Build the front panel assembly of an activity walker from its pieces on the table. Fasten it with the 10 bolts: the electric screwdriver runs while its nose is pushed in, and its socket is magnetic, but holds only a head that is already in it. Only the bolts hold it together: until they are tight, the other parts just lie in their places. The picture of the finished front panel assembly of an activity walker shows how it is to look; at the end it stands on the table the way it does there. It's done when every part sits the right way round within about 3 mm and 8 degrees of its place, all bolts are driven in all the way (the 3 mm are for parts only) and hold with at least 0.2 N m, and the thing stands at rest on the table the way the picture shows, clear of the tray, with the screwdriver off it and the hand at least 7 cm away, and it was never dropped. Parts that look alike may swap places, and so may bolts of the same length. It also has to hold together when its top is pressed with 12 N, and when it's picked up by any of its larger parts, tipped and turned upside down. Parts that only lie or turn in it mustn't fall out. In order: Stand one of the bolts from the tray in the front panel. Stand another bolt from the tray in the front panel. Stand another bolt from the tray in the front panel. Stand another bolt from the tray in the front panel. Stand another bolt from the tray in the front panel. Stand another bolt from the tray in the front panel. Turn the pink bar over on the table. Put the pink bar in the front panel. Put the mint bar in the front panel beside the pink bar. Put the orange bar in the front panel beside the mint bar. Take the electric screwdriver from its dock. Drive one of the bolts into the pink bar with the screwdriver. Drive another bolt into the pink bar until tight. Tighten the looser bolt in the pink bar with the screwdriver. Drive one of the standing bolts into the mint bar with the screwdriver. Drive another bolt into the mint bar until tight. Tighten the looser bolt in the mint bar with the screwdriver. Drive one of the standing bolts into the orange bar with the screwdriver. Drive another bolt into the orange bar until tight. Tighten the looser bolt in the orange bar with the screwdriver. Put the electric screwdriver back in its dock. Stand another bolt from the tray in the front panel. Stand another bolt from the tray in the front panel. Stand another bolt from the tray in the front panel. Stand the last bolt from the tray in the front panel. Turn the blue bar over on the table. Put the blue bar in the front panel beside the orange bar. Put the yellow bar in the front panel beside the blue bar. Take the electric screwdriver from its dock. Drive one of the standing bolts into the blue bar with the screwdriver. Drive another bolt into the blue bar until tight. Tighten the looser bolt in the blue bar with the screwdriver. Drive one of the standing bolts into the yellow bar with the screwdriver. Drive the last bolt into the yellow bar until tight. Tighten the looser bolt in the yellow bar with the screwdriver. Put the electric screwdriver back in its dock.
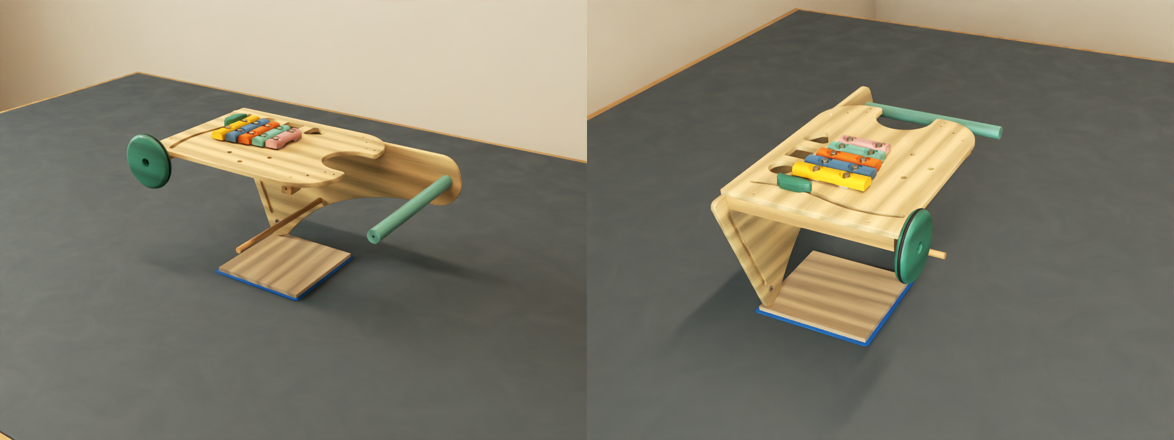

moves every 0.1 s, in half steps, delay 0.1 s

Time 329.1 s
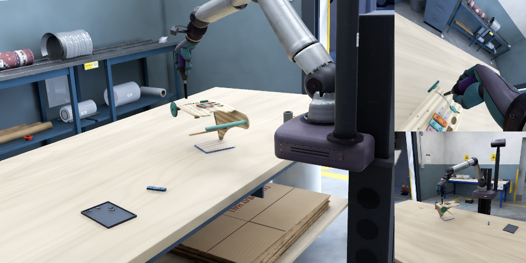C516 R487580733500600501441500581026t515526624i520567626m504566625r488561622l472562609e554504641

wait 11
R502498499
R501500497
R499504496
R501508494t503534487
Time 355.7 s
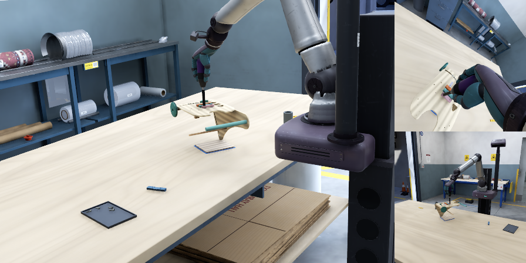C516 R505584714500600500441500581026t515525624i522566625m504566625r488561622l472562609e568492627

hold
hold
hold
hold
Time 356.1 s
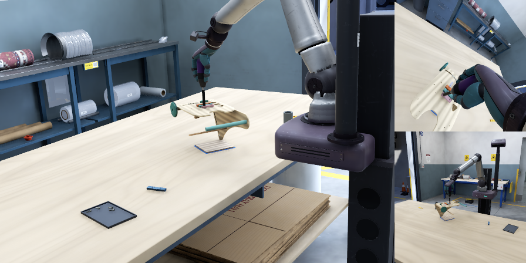C516 R505584714500600500441500581026t515525624i522566625m504566625r488561622l472562609e567492627

hold
hold
hold
R504504499
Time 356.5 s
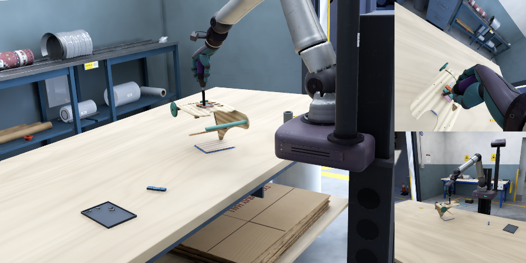C516 R505584714500600500441500581026t515525624i522566625m504566625r488561622l472562609e567492627

R504498499
R503494501
R502492499i498479493
R502492499
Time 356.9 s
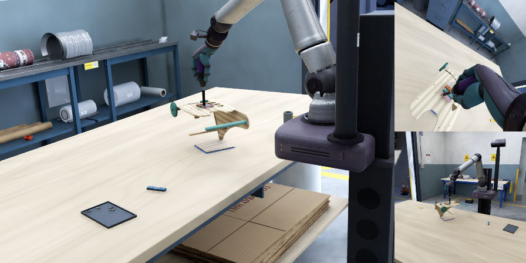C516 R505583714500600500441500581026t516525624i522566625m504566625r488561622l472562609e568492627

R502492499500494500500
R503490501500488500500
R503490501500486500500
R503490501501492502500m501489495
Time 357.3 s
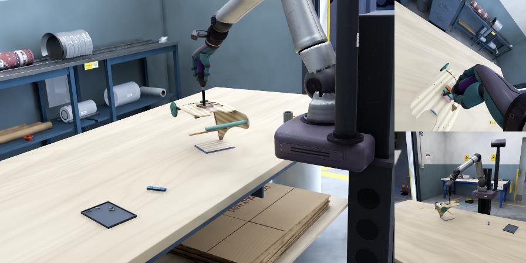C516 R505582714500600500437500578026t516525624i521566626m504566625r488561622l472562609e569492628

R503494498500510500500
R501498497500520500500
hold
R502498499500504500500
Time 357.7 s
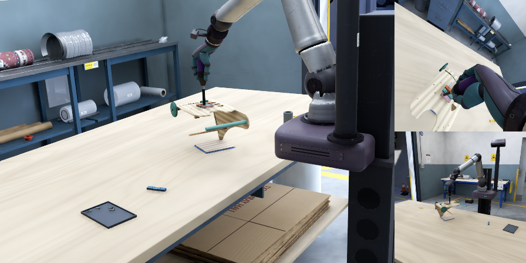C516 R505582714500600500442500581026t516525624i521566626m504566625r488561622l472562609e568492627

hold
hold
R502496499
hold
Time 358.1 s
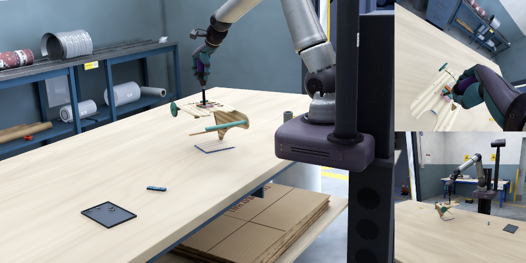C516 R505582714500600500442500582026t516525624i521566626m504566625r488561622l472562609e568492626

hold
hold
hold
hold
hold
hold
hold
Rt503534487
hold
hold
hold
Ri499479492
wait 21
R499492503
R492480513t502534487
R478472529
R458478552502500499500
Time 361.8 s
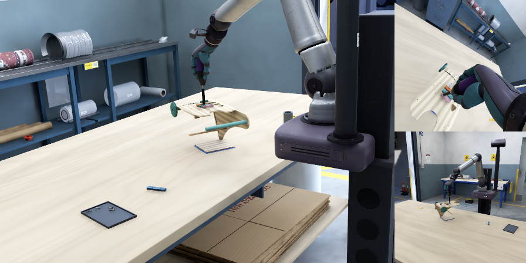C516 R504581715500600500442500581026t515525624i521566625m504566625r488561622l472562609e567492627

R443490569
R439498574503500498500t504534487e437548553
R446500567
R458498552
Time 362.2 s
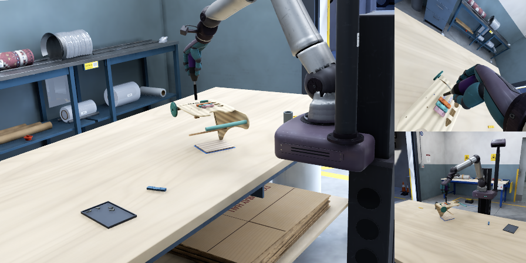C516 R496579725501600500442500581026t514525624i521566625m504566625r488561622l472562609e560498634

R470496539
R483496525
R493498514
hold
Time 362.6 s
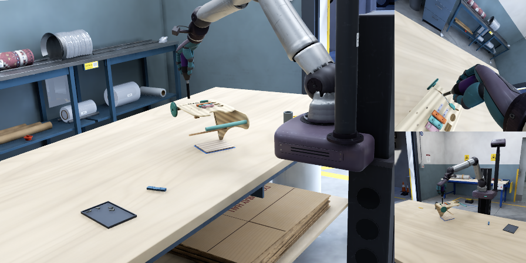C516 R489579733501600501442500581026t515525624i521566625m504566625r488561622l472562609e554504640

hold
hold
hold
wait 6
Rt505534487
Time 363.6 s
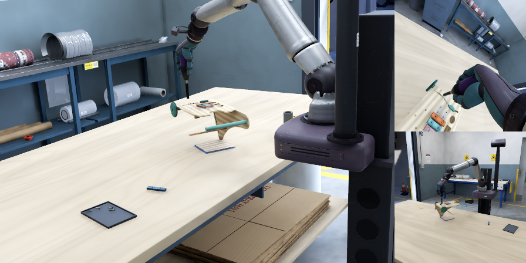C516 R489580734501600501442500581026t515525624i521566625m504566625r488561622l472562609e554504640

hold
hold
R502500496
R502504496m500489496
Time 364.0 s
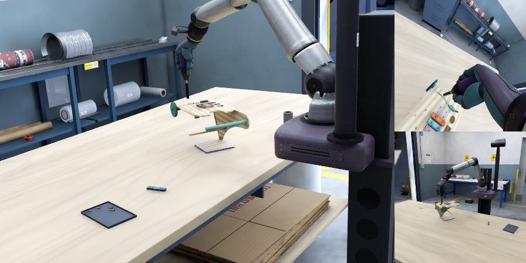C516 R489580734501600501442500581026t515525624i521566625m504566625r488561622l472562609e554504640

R502508496
R502510496
R502510496t503534487
R503510498
